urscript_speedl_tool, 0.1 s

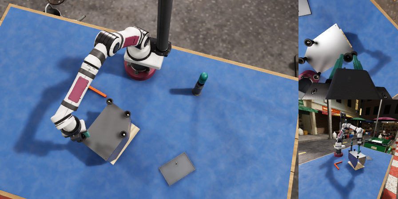R -277 1056 181, 1 100 -6, -96 -1 -28, 30. Camera 1307, -1 95 30, 100 1 0

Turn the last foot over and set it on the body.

speedl(in_tool([0.186, -0.112, 0.064, 0.00, 0.60, 0.03]), a=5)
rq_move(177)
